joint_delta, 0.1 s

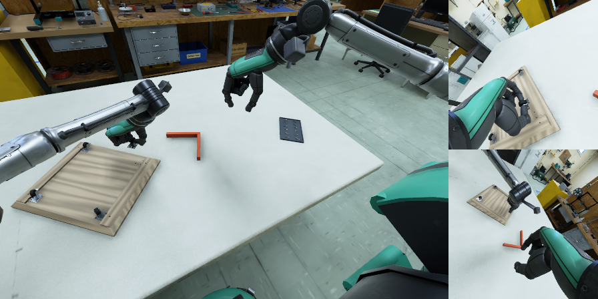R joints 77 81 -57 114 100 -66 -13, 471 -271 261, 0 0 -100, 71 70 0, 17, tips 15 24 125, 15 69 125, 7 44 74, -10 40 66, -21 39 60. L joints 86 -1 -91 56 43 -96 108, 614 1 98, 3 4 -100, -65 -76 -5, 1, tips 19 -35 106, 19 -59 107, 6 -45 63, -10 -43 56, -22 -42 51. Torso joints 237. Base. Head -27 40. Camera 133 -39 528, 59 -35 -73, -45 -89 6

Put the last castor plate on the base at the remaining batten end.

R500501500501500500500499t500500500i500500501m500499500r500500500l500500500 L465491489470477535509499t500495498i501506497m500500500r500500500l501501500 E500500
